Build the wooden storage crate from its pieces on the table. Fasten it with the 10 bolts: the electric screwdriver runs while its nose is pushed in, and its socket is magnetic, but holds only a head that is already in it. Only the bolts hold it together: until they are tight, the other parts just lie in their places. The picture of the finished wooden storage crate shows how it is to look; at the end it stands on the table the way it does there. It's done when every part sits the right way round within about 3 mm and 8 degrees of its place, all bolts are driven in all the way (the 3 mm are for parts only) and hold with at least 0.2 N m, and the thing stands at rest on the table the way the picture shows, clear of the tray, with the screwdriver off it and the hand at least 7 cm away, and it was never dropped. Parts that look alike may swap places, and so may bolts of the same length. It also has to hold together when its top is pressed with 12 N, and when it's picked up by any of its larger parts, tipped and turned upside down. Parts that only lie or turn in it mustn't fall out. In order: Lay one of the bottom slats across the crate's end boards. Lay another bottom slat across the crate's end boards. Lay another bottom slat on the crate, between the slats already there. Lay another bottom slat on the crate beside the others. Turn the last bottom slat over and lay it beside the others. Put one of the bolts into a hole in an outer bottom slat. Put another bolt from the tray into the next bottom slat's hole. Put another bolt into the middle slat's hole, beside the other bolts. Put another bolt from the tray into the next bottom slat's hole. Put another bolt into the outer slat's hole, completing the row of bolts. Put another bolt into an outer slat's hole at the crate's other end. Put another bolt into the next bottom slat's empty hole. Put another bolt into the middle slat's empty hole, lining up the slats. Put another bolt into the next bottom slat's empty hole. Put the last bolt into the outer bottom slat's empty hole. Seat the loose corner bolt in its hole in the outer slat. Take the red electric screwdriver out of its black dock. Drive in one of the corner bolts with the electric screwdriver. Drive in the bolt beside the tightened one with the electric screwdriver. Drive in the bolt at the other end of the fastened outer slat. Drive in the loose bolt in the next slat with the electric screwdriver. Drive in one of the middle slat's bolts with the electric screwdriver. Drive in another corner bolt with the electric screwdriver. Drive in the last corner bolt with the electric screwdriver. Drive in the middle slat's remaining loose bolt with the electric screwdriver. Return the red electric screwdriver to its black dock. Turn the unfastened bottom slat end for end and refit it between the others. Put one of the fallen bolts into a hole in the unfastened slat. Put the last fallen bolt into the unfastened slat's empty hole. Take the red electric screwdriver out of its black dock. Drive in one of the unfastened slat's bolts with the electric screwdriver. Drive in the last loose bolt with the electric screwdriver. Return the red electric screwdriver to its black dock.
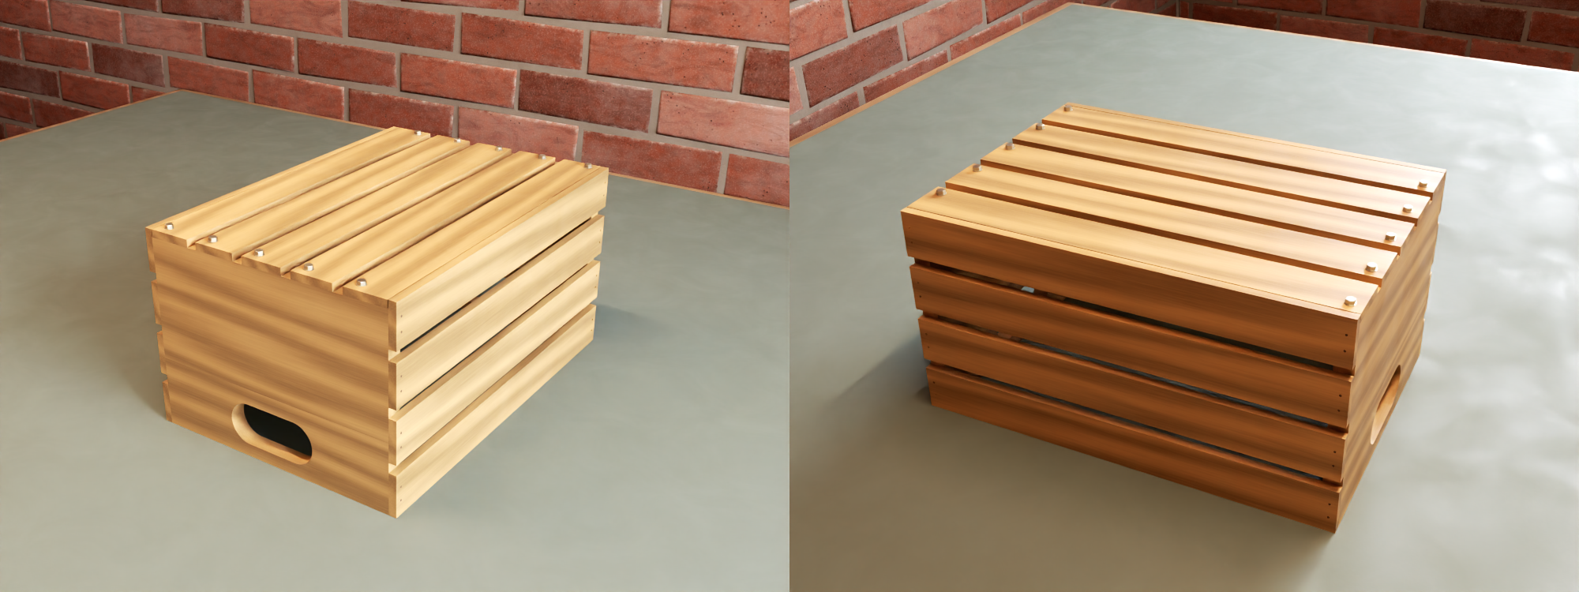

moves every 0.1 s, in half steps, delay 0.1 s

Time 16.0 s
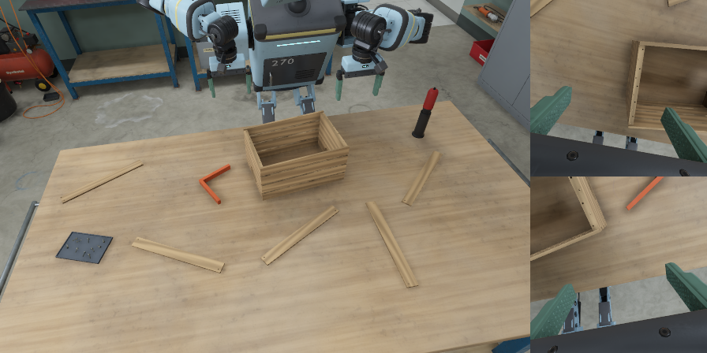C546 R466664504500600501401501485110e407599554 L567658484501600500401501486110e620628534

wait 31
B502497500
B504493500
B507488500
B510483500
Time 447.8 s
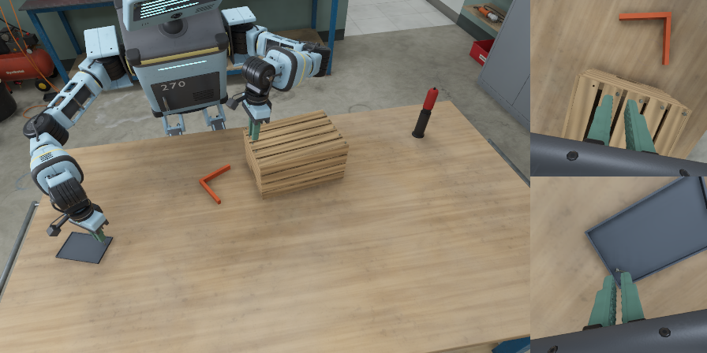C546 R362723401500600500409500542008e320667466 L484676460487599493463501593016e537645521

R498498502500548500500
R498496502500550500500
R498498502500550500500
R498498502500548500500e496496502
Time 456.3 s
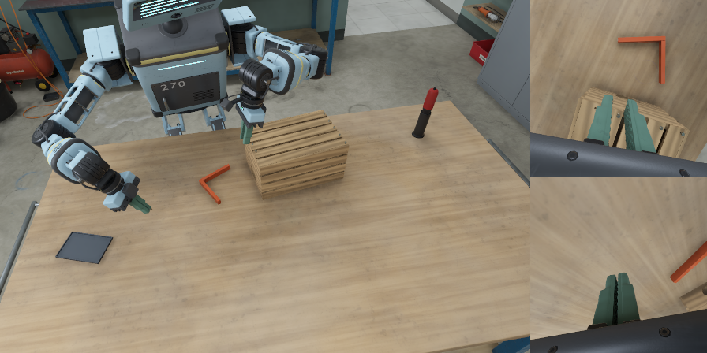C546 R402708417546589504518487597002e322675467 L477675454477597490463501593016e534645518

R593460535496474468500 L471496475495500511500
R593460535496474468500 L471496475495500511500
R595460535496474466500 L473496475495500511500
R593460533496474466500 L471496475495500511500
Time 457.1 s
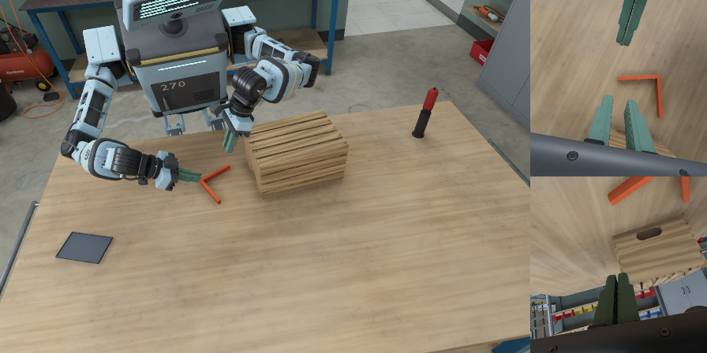C546 R444691433578558525473495596002e343683464 L464673443462591484463501593016e527649511

R548478518498486482500 L480508484499498506500
R525486511499492490500 L482512488498498504500
L485516492498500502500
L489514493
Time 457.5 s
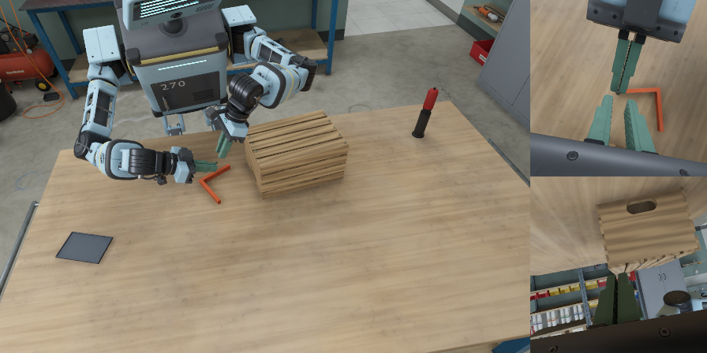C546 R455685437582547533462501593002e352684464 L459675440458589482462501593016e524651509

R500500500 L491512495
L494512497
L496510498
hold
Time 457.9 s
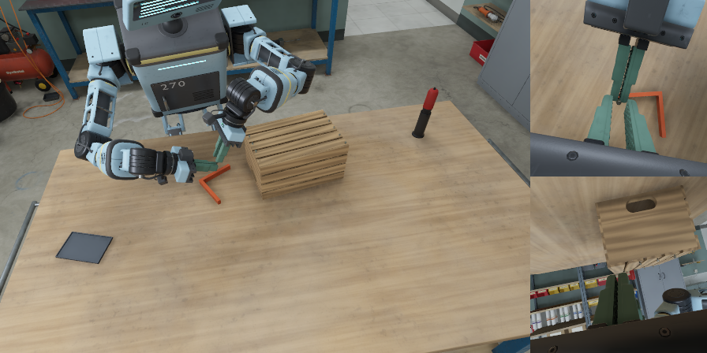C546 R455685437582547533462501593002e352684464 L457678438457589482462501593016e523652508

L498502500
hold
hold
hold
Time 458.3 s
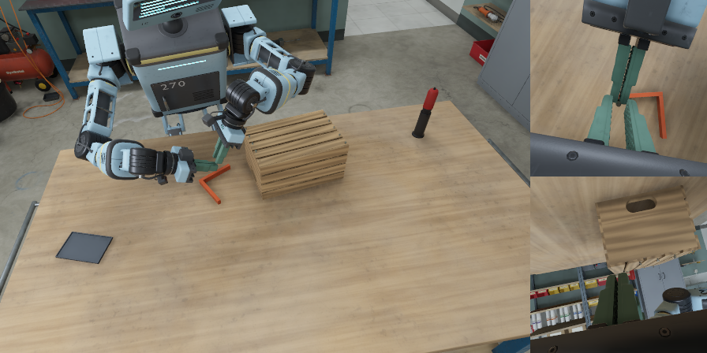C546 R455685437582547533462501593002e352684464 L457678438457589482462501593016e523653508

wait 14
L498502500
L494508499
L492512499
L494510499
L496508498
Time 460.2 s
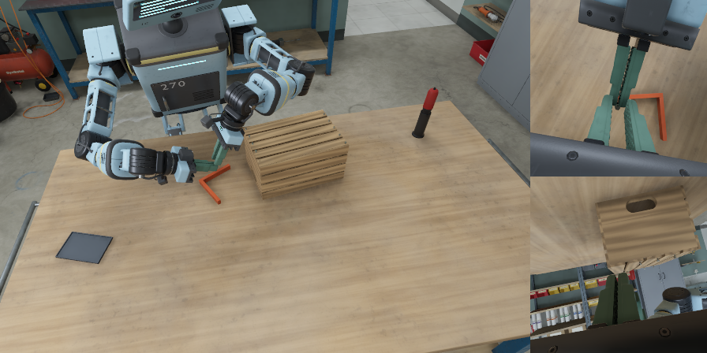C546 R455685437582547533462501593002e352684464 L456680438457589482462501593016e522653508

hold
L500502500
L500502500
L500502500500500500484
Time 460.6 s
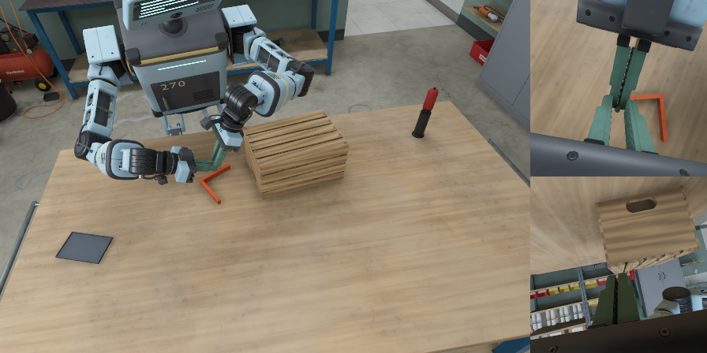C546 R455685437582547533462501593002e352684464 L455681438457589482462501593016e522654508

hold
hold
hold
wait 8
R500500500500500500514
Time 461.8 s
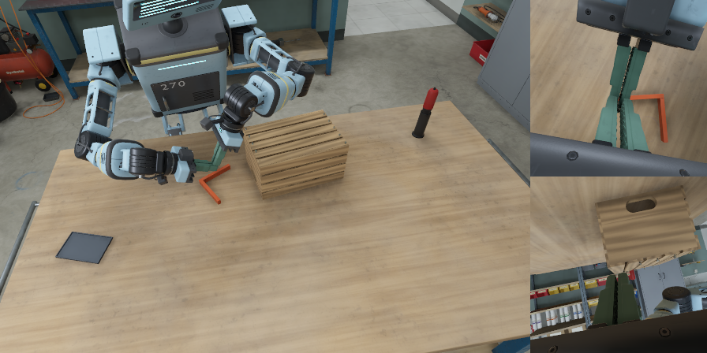C546 R455685437582547533462501593002e352684464 L455681438457589482462501593006e522654508

hold
hold
hold
hold
R485494496 L508490503
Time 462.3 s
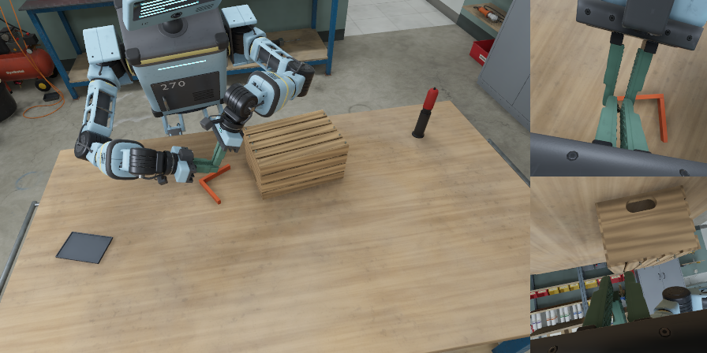C546 R455685437582547533462501593016e352684464 L455681438457589482462501593006e522654508

R465484490498500502500 L521478510502500496500
R437480497495500513500 L546484519505500489500
R414480508491500525500 L572500528508500481500e531478523
R401484516488500532500 L588510532509500475500
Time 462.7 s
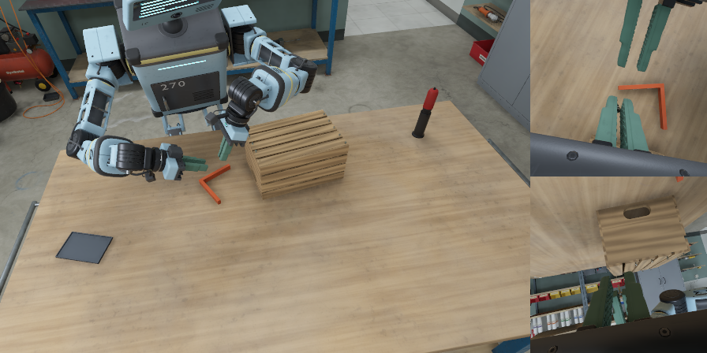C546 R445682437579553531463501593016e347682464 L463679441462591484462501593006e525652510

R398484520486500536500 L593514535511500473500
R394486520486500538500 L585516534511500475500
R391486519486498538500 L574516530510500479500
R392486521486498538500 L549520520506500485500
